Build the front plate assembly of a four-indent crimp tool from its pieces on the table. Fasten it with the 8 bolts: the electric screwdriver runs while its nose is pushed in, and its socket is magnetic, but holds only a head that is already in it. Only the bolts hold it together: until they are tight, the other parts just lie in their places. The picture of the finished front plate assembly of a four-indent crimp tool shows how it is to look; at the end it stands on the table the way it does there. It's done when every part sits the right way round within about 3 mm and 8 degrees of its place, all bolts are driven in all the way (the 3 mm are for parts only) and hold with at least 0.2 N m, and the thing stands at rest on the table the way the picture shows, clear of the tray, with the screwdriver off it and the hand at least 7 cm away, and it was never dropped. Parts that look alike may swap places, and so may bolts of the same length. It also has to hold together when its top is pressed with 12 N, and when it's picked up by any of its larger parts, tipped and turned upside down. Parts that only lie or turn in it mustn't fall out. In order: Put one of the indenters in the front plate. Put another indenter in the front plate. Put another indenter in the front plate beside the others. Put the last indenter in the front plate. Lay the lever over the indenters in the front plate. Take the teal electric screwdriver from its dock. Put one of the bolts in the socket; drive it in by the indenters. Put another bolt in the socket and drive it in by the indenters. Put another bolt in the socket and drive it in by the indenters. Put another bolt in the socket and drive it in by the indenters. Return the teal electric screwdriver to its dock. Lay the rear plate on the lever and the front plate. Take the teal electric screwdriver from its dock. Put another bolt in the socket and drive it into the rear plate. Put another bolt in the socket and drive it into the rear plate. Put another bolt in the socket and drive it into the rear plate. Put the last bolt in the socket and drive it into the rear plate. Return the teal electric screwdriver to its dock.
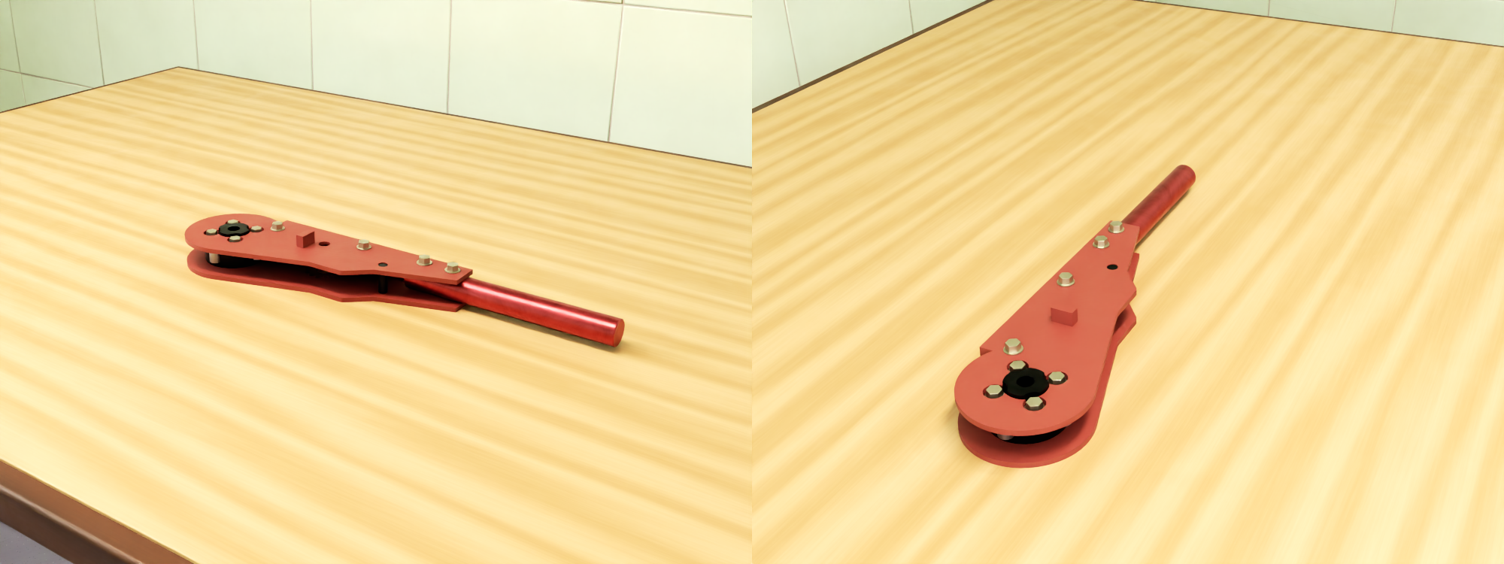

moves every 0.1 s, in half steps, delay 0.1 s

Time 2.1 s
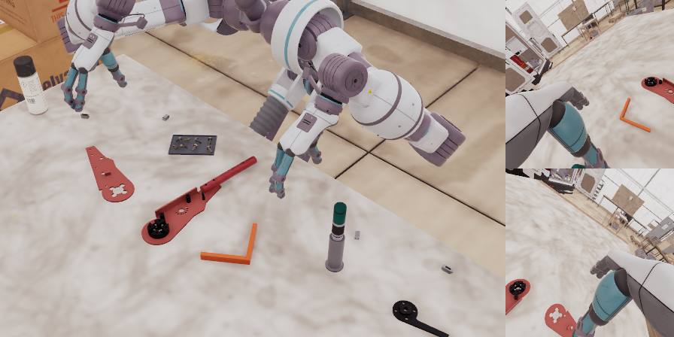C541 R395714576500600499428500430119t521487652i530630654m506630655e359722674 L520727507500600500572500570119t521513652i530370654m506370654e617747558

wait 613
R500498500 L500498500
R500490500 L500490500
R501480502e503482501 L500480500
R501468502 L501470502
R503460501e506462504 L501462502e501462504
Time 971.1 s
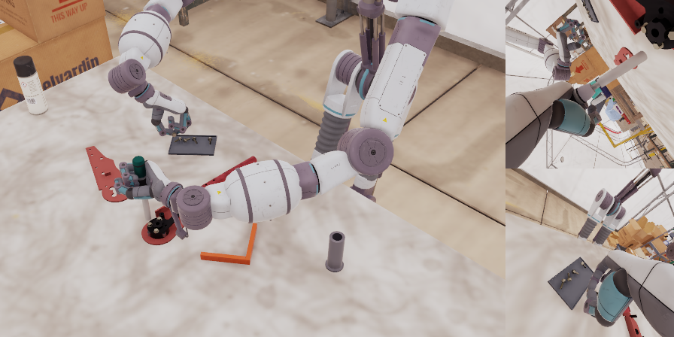C541 R432780613498598479599505514000t525550632i528569635m509555579e437703721 L403747527400495498502505400000t547423628i530448580m508450580e564733532

R505472468462516502500 L500498500
R506472470462516502500 L500488500
R504472471462514502500 L503474501
R504474471462514502500 L505454507
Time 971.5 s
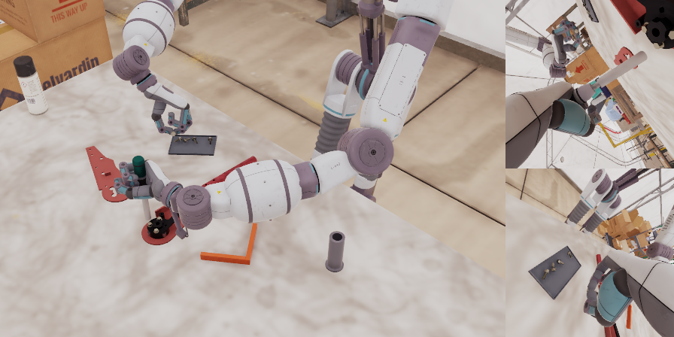C541 R433774605493589456600508502000t525550632i528568635m509555579e440701730 L403745527400495498502505400000t547423628i530448580m508450580e564733531

R506474470460516502500 L507440519499498498500m499500499
R506474470461516504500 L513428540499494498500
R506472470463514503500 L523426560501490497500
R507474467462514502500 L528428575502488499500
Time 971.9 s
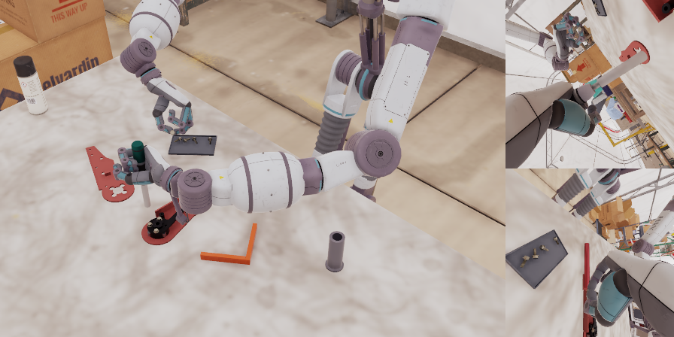C541 R433768599487577438599509490000t525550632i528568635m509555579e443700737 L404735530400495496504504400000t547423628i530448580m507450580e569732528

R509474467460516502500 L529428577500488500500
R509474467460516502500 L530428579500488500500
R508474465463516503500i503483489 L532428580499488498500
R506480470467514504500 L528442573501490497500m501499499
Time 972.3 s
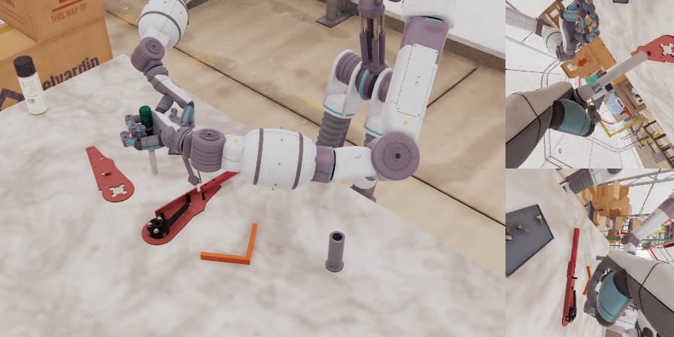C541 R435762591479559422597506478000t525550633i528568635m509555579e448702742 L410720546401496487513504401000t547423628i530448580m507450580e579730521

R504484477473510502500 L521452554502492499500
R503488480477508502500 L514462544502494499500
R503488480479508501500 L512460543500496500500
R503486480479508501500 L513458544499496498500
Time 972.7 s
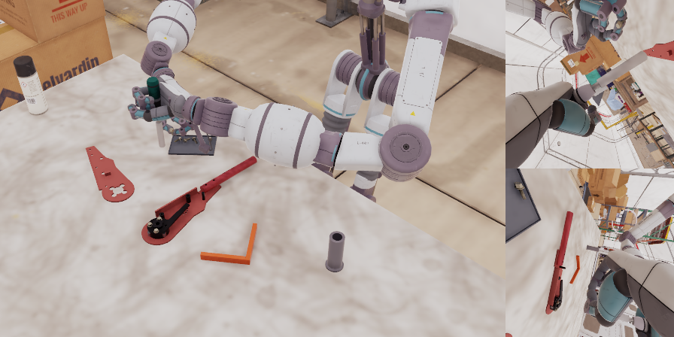C541 R435757585471541414595502469000t524550633i527568635m509555579e455711744 L415709559402496479521505402000t547423628i530448580m508450580e579710505

R503486480479510501500 L516462547499494498500e468380450
R503484480477510502500 L515460546499494498500
R504488483479510501500 L514488544500496496500
R504486483481508501500 L511506534501496497500
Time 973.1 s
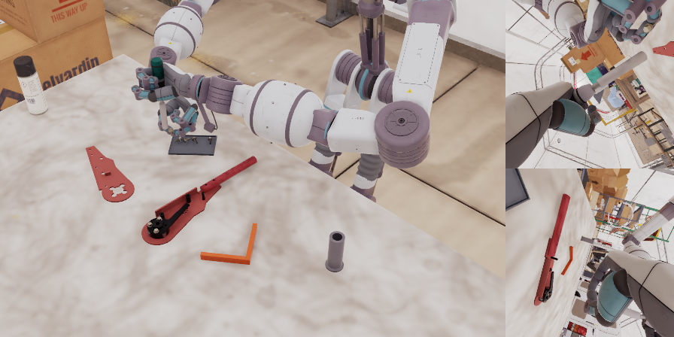C541 R436753581465528410593497463000t524550633i527568635m509555579e463720744 L418701568403496475525505403000t547423628i530448580m508450580e573690498

R502492489487506501500 L507528523
R500498494 L504530509m499500499
L500518500
L500510500499500498500
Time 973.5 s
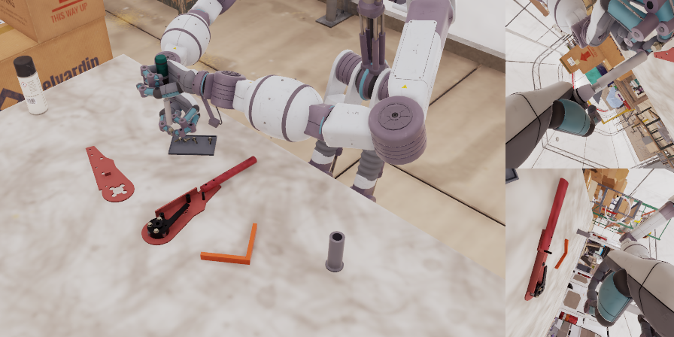C541 R436752579462521410592495460000t524550633i527568635m509555579e467725743 L419706572404497473526505404000t547423628i530448580m507450580e573694499

hold
R501498502
hold
Lm501500499
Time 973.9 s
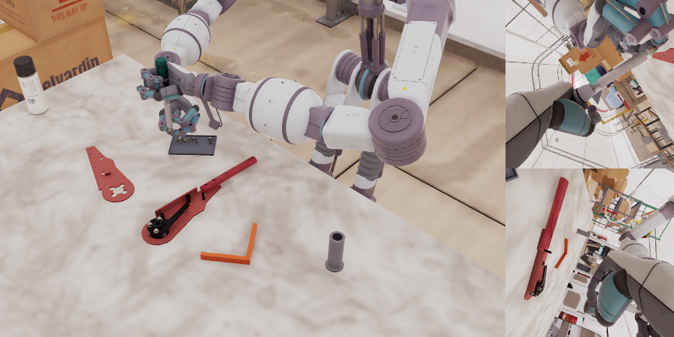C541 R436751579462521410592495460000t524550633i527568635m509555579e467725743 L419707572404497473527504404000t547423628i530448580m507450580e572694499

hold
hold
hold
R500500500t504517490
hold
hold
hold
hold
hold
Lm499499499
hold
hold
hold
hold
hold
hold
Lm501500499
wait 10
Lm499500500
hold
hold
hold
hold
hold
Lm501499499
hold
hold
hold
hold
Lm500500499
hold
hold
hold
hold
hold
hold
Lm499500499
hold
hold
hold
hold
hold
hold
Lm501499499
Li502493494
hold
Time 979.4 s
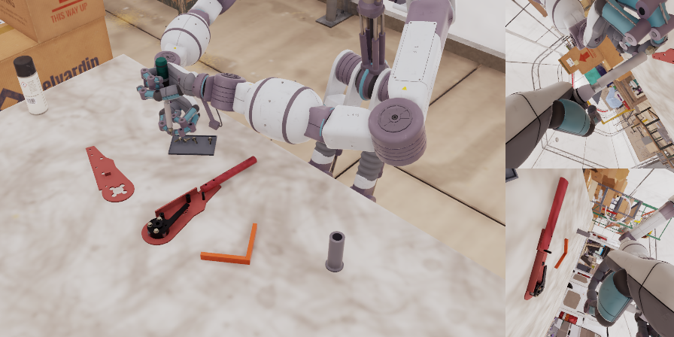C541 R436751579462521410592495460000t524550633i527568635m509555579e467725743 L419707572404497473527504404000t547423628i530448580m507450580e572693499

hold
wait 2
Li500493494
hold
hold
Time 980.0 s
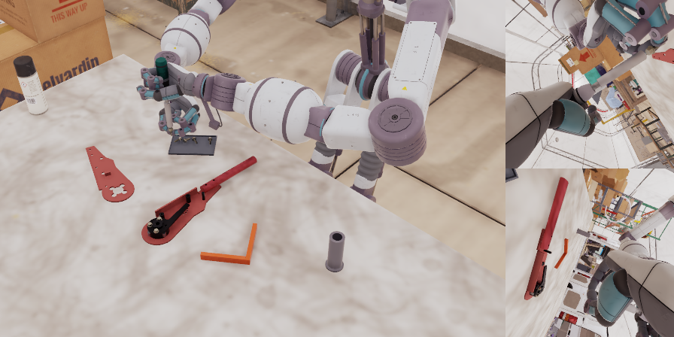C541 R436751579462521410592495460000t524550633i527568635m509555579e467725743 L419707572404497473527504404000t548423628i531448580m508450580e572693499

hold
hold
Ri504483488 Lm499500500
hold
hold
hold
hold
hold
hold
Lm501500499
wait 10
L503502501
L501504502m499499499
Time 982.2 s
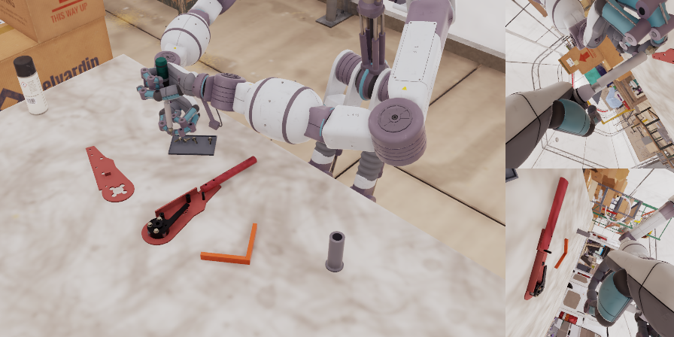C541 R436751579462521410592495460000t524550633i527568635m509555579e467725743 L419707572404497473527504404000t547423628i530448580m508450580e573694499

L501504502
L500502500
L500504500
hold
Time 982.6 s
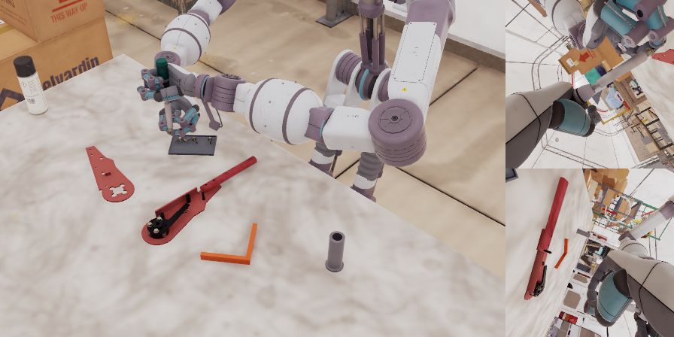C541 R436751579462521410592495460000t524550633i527568635m509555579e467725743 L419708572404497473527504404000t547423628i530448580m507450580e573695500

L500504500
L500504500m501500499
L500506500
L500502500500498500500
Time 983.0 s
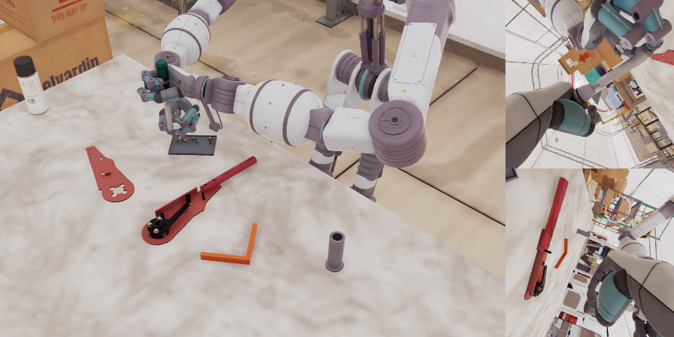C541 R436752579462521410592495460000t524550633i527568635m509555579e467725743 L419709572404497473527504404000t547423628i530448580m508450580e573696500

hold
L500500500500500500500
hold
hold
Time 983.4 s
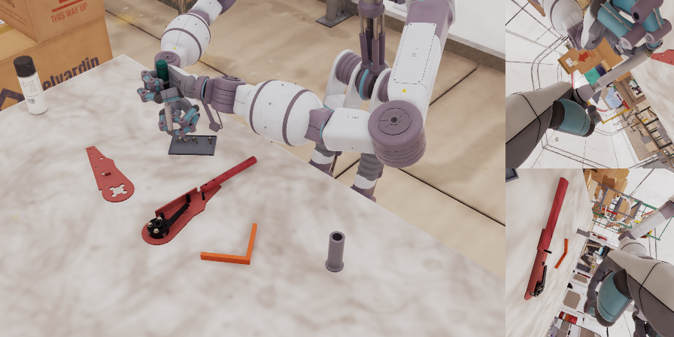C541 R436752579462521410592495460000t525549633i527568635m509555579e467725743 L419709572404497473527504404000t547423628i530448580m508450580e573696500

hold
hold
hold
hold
Lm499500499
hold
hold
hold
hold
hold
Lm501500499
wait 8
Li502493494
hold
hold
hold
Lm499499499
Li501492494
hold
Li500492494
hold
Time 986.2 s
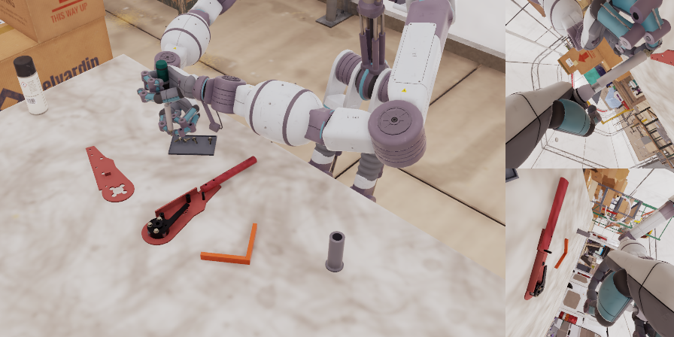C541 R436752579462521410592495460000t525549633i527568635m509555579e467725743 L419709572404497473527504404000t547423628i530448580m507450580e573695500

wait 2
L500502500m501500499
L500504500i501493494
hold
L500504500
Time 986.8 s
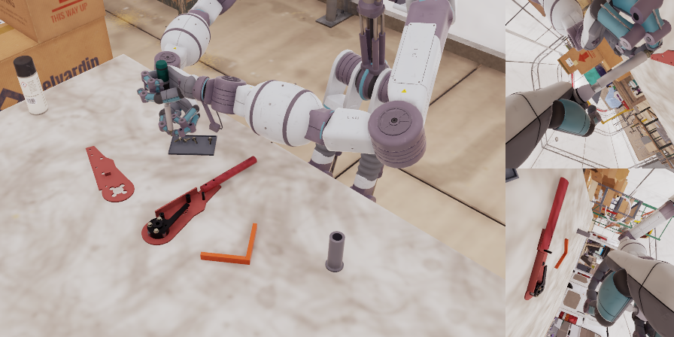C541 R436752579462521410592495460000t525549633i527568635m509555579e467725743 L419710572404497473527505404000t547423628i530448580m508450580e573696500

L500502500499500503500
L502504499
Rt502517490
hold
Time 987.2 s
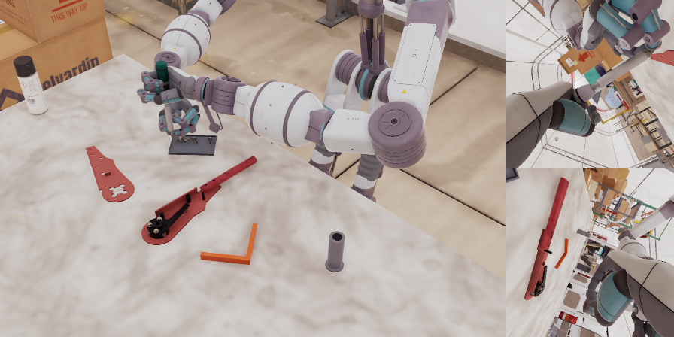C541 R436752579462521410592495460000t526549633i527568635m509555579e467725743 L419710572404497473527505404000t547423628i530448580m508450580e573697501

hold
L500504500
Li502493494
hold
hold
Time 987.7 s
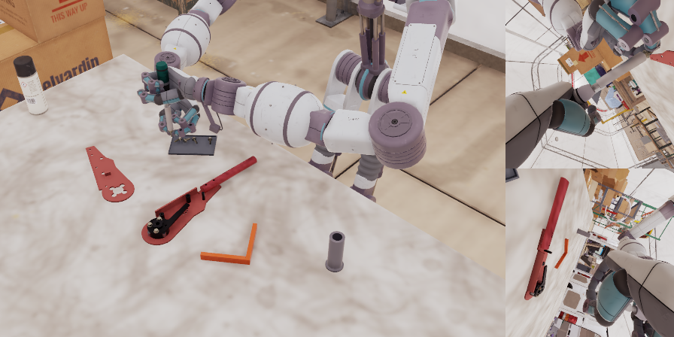C541 R436752579462521410592495460000t526549633i527568635m509555579e467725743 L419710572404497473527504404000t547423628i530448580m508450580e573697501

L501504502
Li501493494
Lm499500499
L500504500
Rt501517490
L502506499
hold
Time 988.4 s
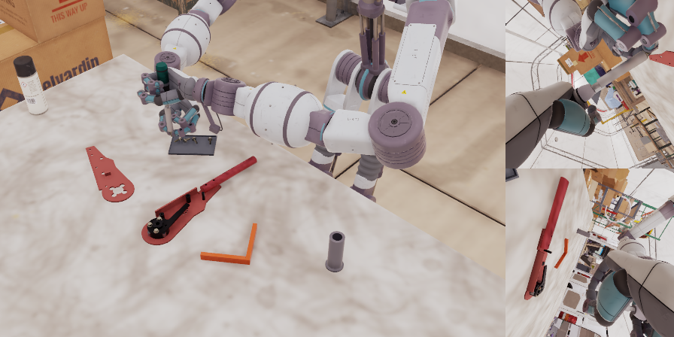C541 R436751579462521410592495460000t526549633i527568635m509555579e467725743 L419711572404497473527504404000t547423628i530448580m507450580e573697501

hold
L499502503i500493494
Lm501500500
hold
hold
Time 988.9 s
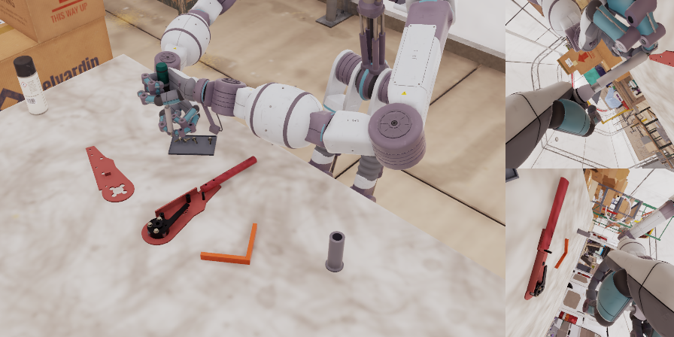C541 R436752579462521410592495460000t526549633i527568635m509555579e467725743 L419711572404497473527504404000t547423628i530448580m508450581e573698501

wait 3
Rt500517490 Lm500499499
hold
Ri504482488 Li502493494
hold
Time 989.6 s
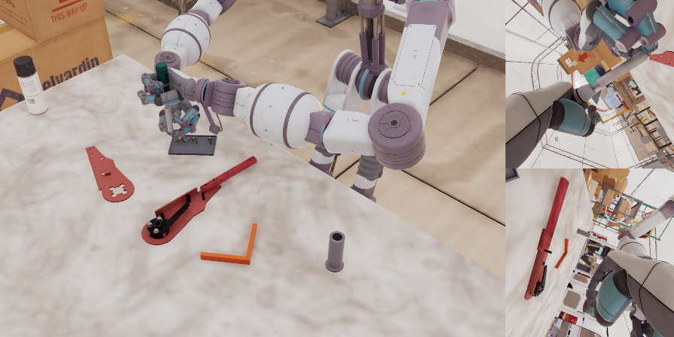C541 R436752579462521410592495460000t526549633i527568635m509555579e467725743 L419711572404497473527505404000t547423628i530448580m508450580e573698501

hold
hold
hold
Lm500500498
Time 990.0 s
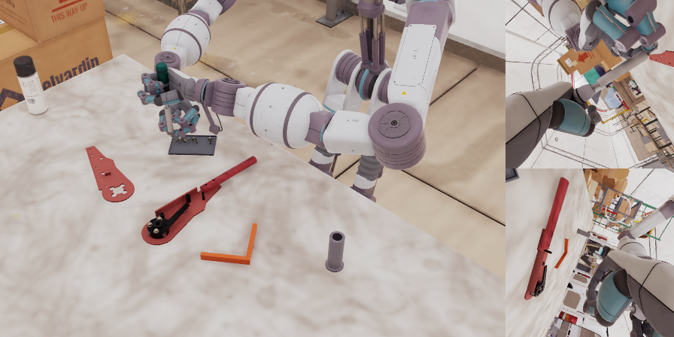C541 R436752579462521410592495460000t526549633i528568635m509555579e467725743 L419711572404497473527504404000t547423628i530448580m508450580e573698501

hold
hold
Li501493494m499500499
hold
hold
hold
hold
Li500493494
hold
Lm501500499
hold
hold
hold
Li501493493
hold
hold
Li502493494
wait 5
Lm499499500
hold
hold
Rt500517490
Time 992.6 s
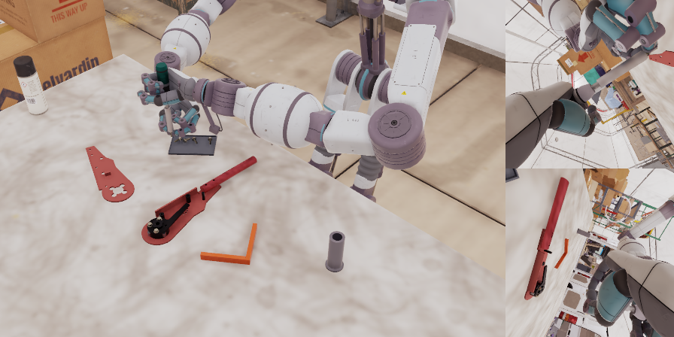C541 R436752579462521410592495460000t526549633i528568635m509555579e467725743 L419711572404497473527504404000t547423628i530448580m507450581e573698501

Li500493494m500500499
hold
hold
hold
Lm501500499
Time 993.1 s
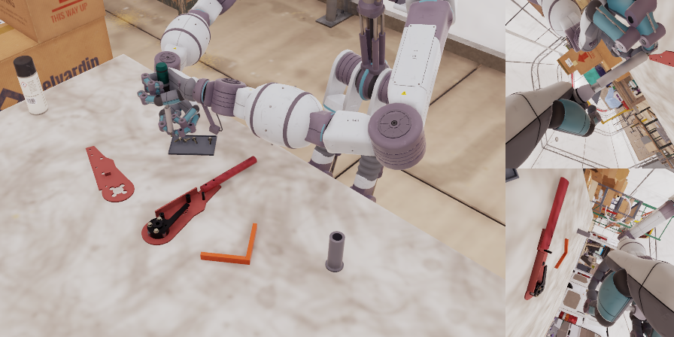C541 R436752579462521410592495460000t525549633i528568635m509555579e467725743 L419711572404497473527504404000t547423628i529448580m507450580e573698501

hold
hold
Li502493494
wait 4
Lm500500498
hold
hold
Lm499500499
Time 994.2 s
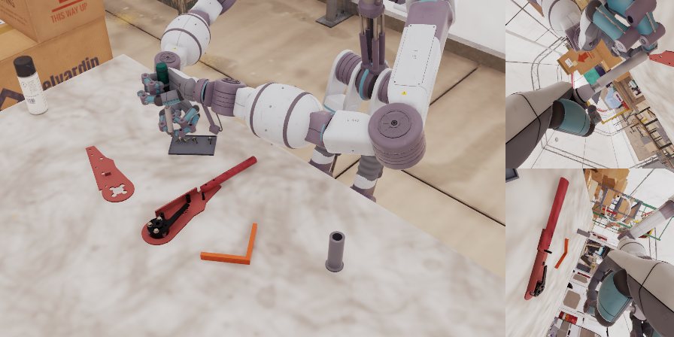C541 R436752579462521410592495460000t525549633i528568635m509555579e467725743 L419711572404497473527504404000t547423628i530448580m507450580e573698501

R500498500t500510494i502489493
Rt500502499i500498499 L502500499i500493494
Rt500499500i500501500 L502498499
hold
Rt500499500i500501500 L501498502
Rt500498500i500502500
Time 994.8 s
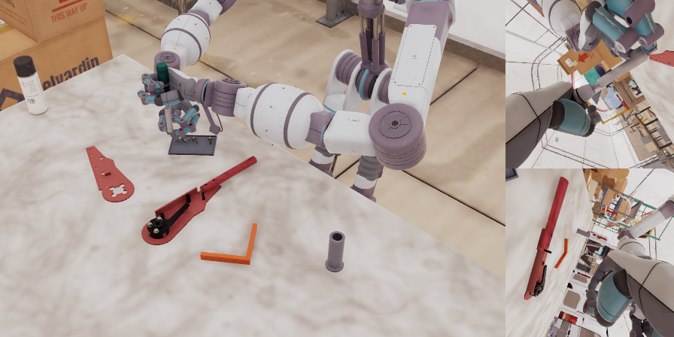C541 R436751579462521410592495460000t525548633i527569635m509555579e467725743 L419711572404496473527504404000t547423628i530448580m507450580e574699501

Rt500495500i500505500 Li501493494
Rt499490501i499507500m500499506 Lm501499499
Rt499490500m500500507
Rt499496500m500500507
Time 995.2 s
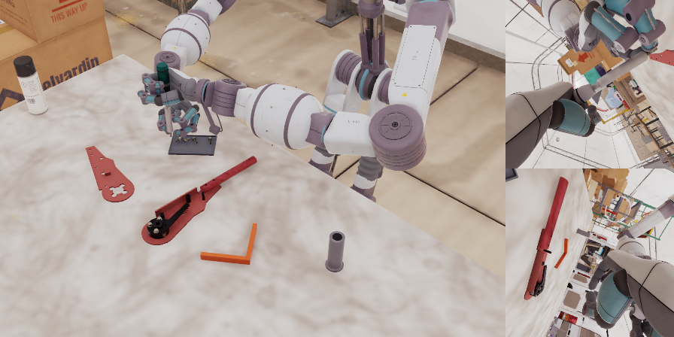C541 R436751579462521410592495460003t525541633i527575635m509554582e467725743 L419711572404496473527504404000t547423628i530448580m508450580e574699502

Rm500500507
Rm500500506
Rt500501500m500500505 Li502493494
hold
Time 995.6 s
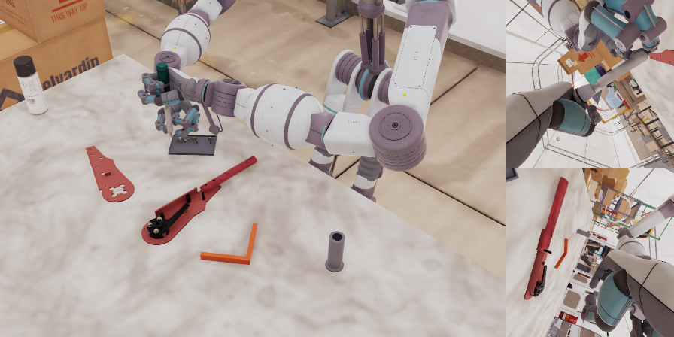C541 R436751579462521410592495460006t524539633i526577635m509555591e467725743 L419711572404495473527504404000t547423628i530448580m508450580e574699502

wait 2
Lm499500500
hold
Li500493494
hold
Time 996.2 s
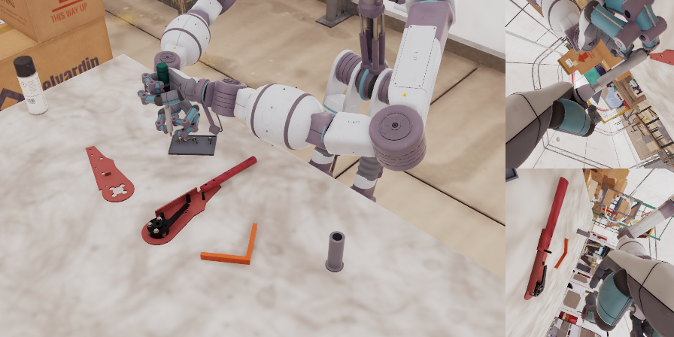C541 R436751579462521410592495460006t524540633i526577635m509555592e467725743 L419711572404495473527504404000t547423628i531448580m507450580e574699502

hold
hold
hold
hold
Lm501499499
hold
hold
hold
Lm500500499
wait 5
Li501493494
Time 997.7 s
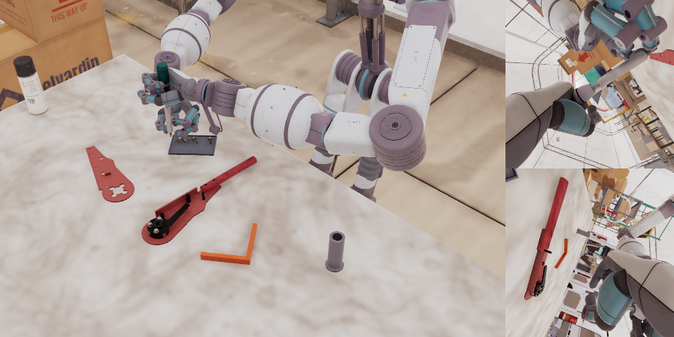C541 R436752579462521410592495460006t524540633i526577635m509555592e467725743 L419711572404495473527504404000t547423628i530448580m508450580e574699502

Lm499500499
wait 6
Lm501500499
hold
Li502493493
L500498500
R506498511 L500488500
R510496522 L499476498
R514494531503506497500 L499476481
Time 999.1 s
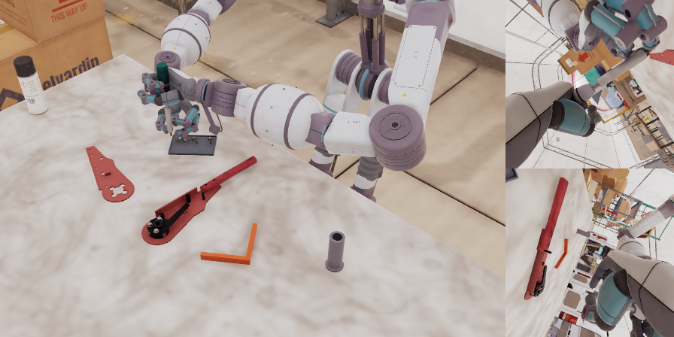C541 R436751580462521410592495460006t524540633i526577635m509555592e468724745 L419709572404495473527504404000t548423628i531448579m508450580e573697501

R514494531509514490500 L498490460501500497500i500493494
R508498516516522485500 L497516435
R500500500518524485500 L496538422
R498502494514520486500 L496544433m499499499
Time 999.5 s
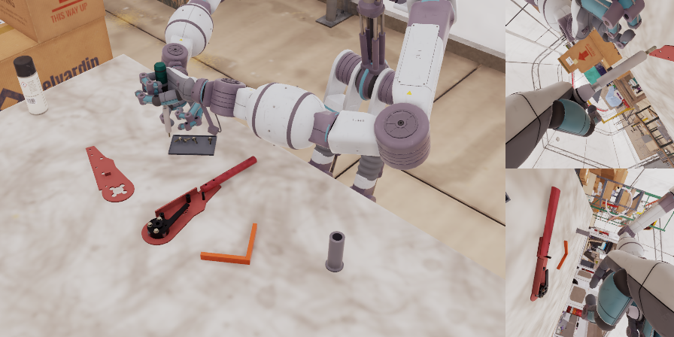C541 R438751585454531417586492450006t524540633i526577635m509555592e460710750 L418709563404496473527504404000t547423628i530448580m508450580e580704502

R497500497507512491500 L496528456
R498498501504508494500 L496512478
R501500502505506496500 L498514484
R504498494505504496500 L499516481
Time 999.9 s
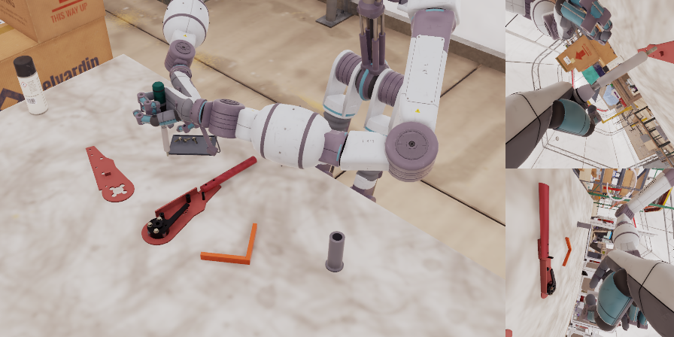C541 R437752585449539423580490441006t524540633i526577635m509555592e452699749 L418715555404496473527504404000t547423628i530448580m507450580e584716508

R507500489504504494500 L498516477
R502502493504506494500 L497514475502498499500
R493500505505508496500 L497514475
R495498504505506496500 L499514479m501500500
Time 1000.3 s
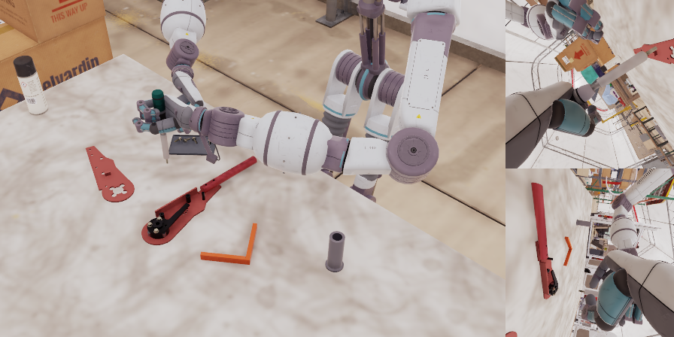C541 R438752583448543426578489438006t524540633i526577635m509555592e445692746 L417718550404496473527505404000t547423628i530448580m507450580e586721511

R502498499504506494500 L499514479501500497500e507532523
R501500497504506494500e467454476 L498512477e504528522
R496502501507508495500 L498514477e504520516
R494500500507508495500 L497512475e502512510
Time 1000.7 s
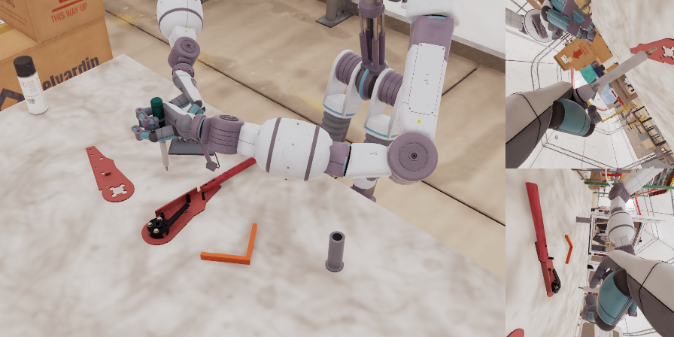C541 R437752584445547431574489434006t524540633i526577635m509555592e437679741 L417721546404497473527505404000t547423628i530448580m508450580e587729518

R496502501507508495500 L498516477e502512510
R498502501505506496500 L498512477m500499499e502512510
R497502499504506494500 L499514475e502510512
R496502495509514490500 L497528454
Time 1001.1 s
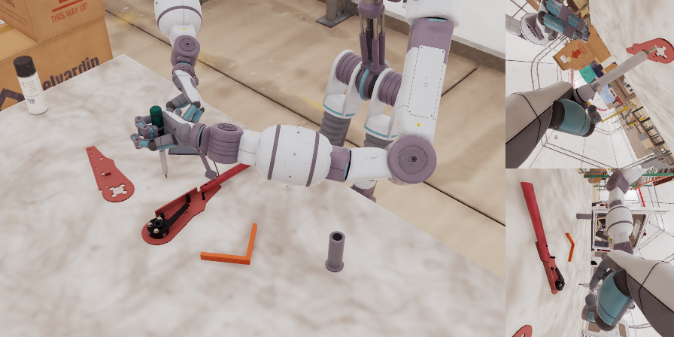C541 R436753584443551436570489430006t524540633i526577635m509555592e434675738 L416724541404496473527505404000t547423628i530448580m508450580e588733521

R495504493516522485500e477476468 L495542431
R495504491519526482500 L495556419501498497500m499500499
R493508492520528480500 L493554419
R489504493517528478500 L494554440
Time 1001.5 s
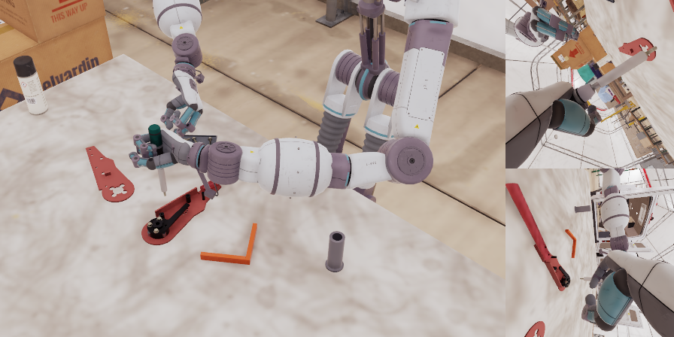C541 R435754584441563450558490419006t524540633i526577635m509555592e430671731 L416733527404497472528505404000t547423628i530448580m507450580e586739528

R491504493517528477500 L494556468
R493504492514528475500 L498548490
R493502492512528476500 L499532498
R491504493510528475500 L502518499
